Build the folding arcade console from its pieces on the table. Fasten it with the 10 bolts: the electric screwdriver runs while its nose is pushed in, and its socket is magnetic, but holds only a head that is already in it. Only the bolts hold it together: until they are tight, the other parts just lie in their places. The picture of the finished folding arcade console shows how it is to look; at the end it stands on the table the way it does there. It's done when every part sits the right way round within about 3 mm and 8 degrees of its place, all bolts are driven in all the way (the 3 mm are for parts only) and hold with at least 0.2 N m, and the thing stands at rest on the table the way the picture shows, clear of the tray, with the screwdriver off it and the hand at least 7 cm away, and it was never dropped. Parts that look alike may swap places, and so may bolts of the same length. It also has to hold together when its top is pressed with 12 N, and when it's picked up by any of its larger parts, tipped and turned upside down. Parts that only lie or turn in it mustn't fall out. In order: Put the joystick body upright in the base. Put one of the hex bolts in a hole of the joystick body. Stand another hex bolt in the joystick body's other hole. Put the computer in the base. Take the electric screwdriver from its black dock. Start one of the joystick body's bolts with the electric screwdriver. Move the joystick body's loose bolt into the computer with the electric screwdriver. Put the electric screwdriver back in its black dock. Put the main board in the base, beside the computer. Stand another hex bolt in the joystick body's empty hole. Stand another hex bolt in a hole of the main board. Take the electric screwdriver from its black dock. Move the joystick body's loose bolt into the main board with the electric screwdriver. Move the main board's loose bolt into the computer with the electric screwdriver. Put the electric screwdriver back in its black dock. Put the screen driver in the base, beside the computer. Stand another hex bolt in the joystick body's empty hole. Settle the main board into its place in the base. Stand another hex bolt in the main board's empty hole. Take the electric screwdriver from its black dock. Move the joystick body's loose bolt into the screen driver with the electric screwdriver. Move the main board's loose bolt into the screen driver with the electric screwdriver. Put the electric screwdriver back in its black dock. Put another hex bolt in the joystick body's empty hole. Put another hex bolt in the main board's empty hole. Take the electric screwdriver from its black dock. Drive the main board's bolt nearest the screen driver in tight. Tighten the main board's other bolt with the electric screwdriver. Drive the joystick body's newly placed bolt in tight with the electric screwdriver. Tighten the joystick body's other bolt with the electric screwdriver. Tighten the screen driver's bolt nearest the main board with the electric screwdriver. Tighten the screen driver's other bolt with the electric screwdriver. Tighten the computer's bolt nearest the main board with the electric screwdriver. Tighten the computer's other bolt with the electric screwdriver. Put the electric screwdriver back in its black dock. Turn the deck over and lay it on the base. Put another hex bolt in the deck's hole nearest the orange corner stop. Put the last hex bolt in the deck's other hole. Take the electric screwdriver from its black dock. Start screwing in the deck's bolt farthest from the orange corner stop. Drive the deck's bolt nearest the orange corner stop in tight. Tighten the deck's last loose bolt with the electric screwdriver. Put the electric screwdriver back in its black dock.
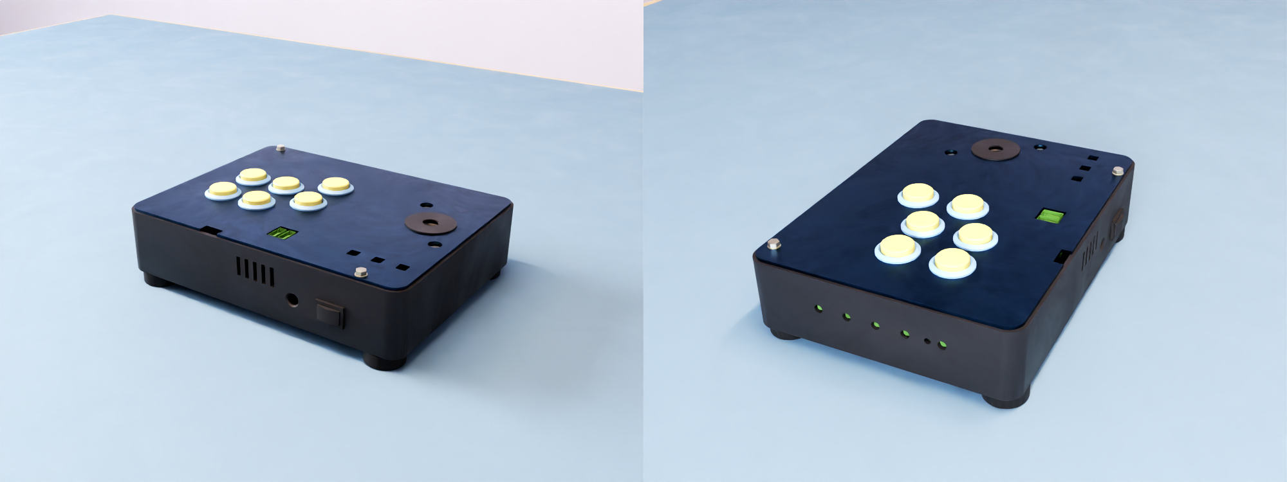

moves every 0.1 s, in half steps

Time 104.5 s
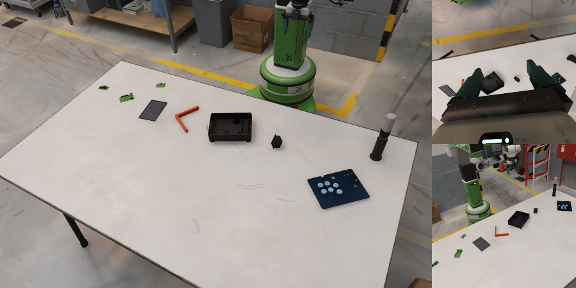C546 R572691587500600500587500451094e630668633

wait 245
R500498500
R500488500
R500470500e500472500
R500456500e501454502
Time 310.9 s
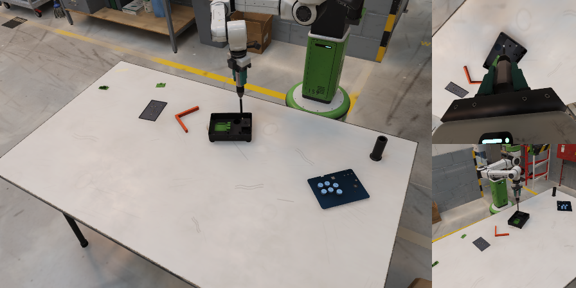C546 R508718547501600500562499422033e500665629

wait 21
R500498500500502500500
R500498500500512500500
R502500499500522500500
R502500499500528500500
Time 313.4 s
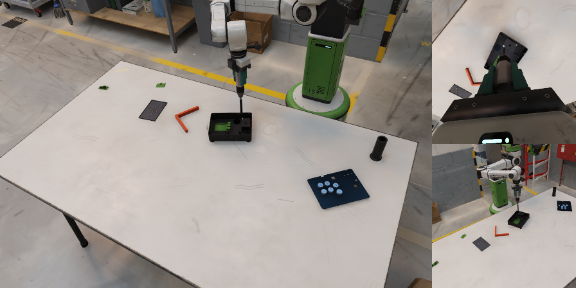C546 R509718547501600500556499417033e500665629

R503500501500532500500
R501500502500536500500
R501500502500540500500
R502502499500542500500
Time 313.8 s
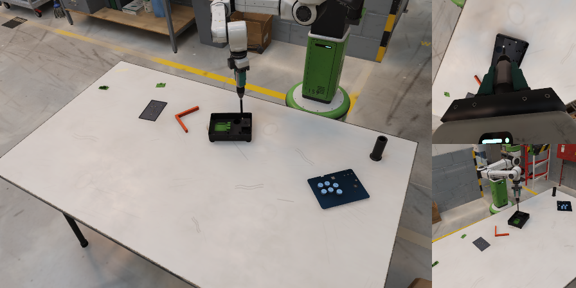C546 R509719547501600500532500405033e500665629

R503502501500540500500
R503500501500540500500
R502500499500540500500
R502500499500540500500
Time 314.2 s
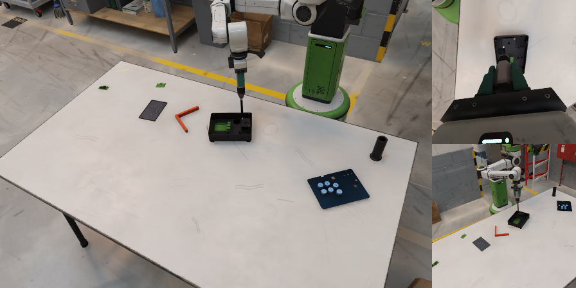C546 R509720547501600500502500400033e500666629

R500502500500540500500
R500502500500540500500
R500502500500540500500e501510497
R500500500500540500500
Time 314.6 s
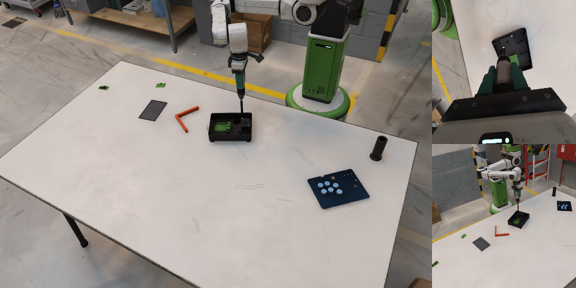C546 R509721547500600500472500404033e500667629

R500500500500540500500
R500502500500540500500
R500502500500540500500
R503500501500540500500
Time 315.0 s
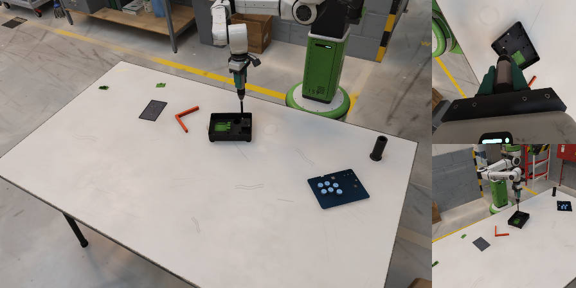C546 R509721546501600500445500417033e500668629

R503500501500540500500
R503502501500540500500
R500502500500540500500
R500502500500540500500
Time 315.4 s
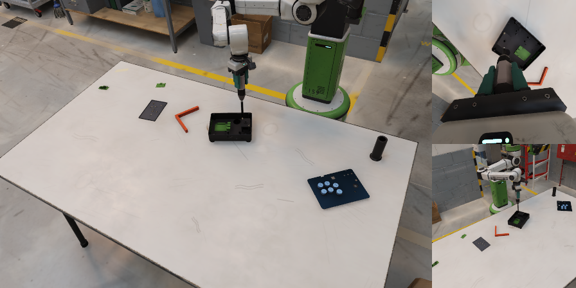C546 R510722547500600500422500437033e500669629

R500502500500540500500e502512499
R503502501500540500500
R500500500501542502500
R500502500501542502500
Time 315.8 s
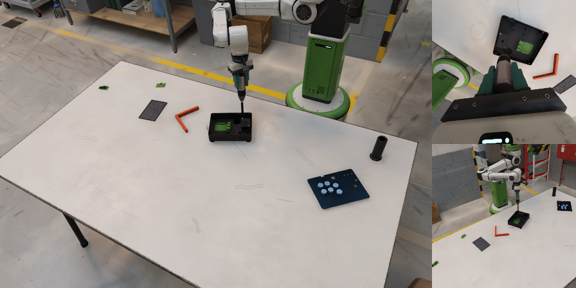C546 R510723547500600500407500463033e500671629

R500502500500538500500
R501504502498536501500
R501506502498530501500
R501508502500520500500
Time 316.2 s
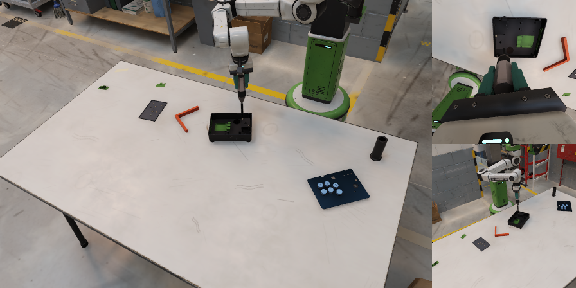C546 R510725547499600499401499489033e501672629

R500510500
R500506500500502500500
R502502499
hold
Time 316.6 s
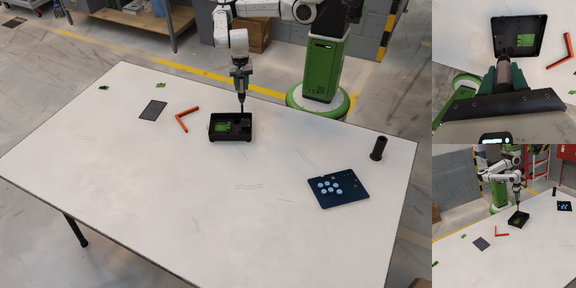C546 R510727547500600499400499493033e501673629

R500500500
R500500500
R500502500
hold
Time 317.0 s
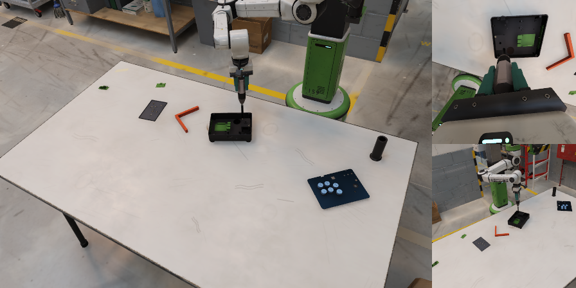C546 R510727547500600499400500493033e501674629

R498500501
hold
R501502502500496500500
R501502502500478500500
